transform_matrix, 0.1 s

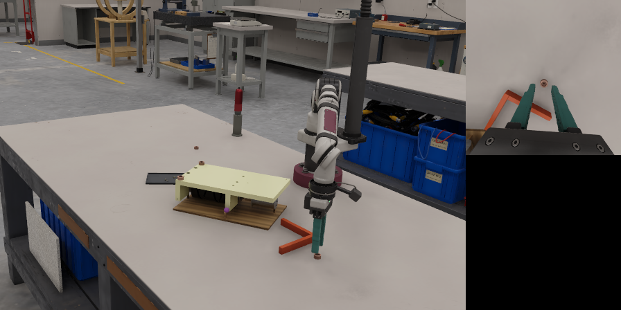R 381 396 37, 0 0 -100, 86 52 0, 34. Camera 1306 1280 699, -56 -77 -32, -81 58 4
matrix: -0.518 0.855 0.001 0.381 0.855 0.518 0.003 0.396 0.002 0.002 -1.000 0.037; gripper: 0.034

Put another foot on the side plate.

matrix: -0.518 0.855 0.000 0.381 0.855 0.518 0.003 0.396 0.003 0.002 -1.000 0.028
